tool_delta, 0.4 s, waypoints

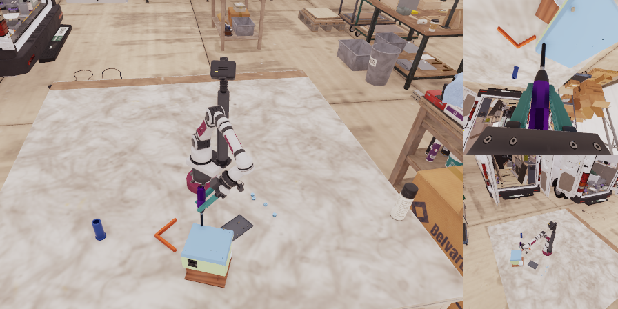R -92 976 901, -69 70 -18, 26 0 -97, 30. Camera 1292, 2 63 78, 100 -3 0

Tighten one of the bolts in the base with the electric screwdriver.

R498501499500500501470
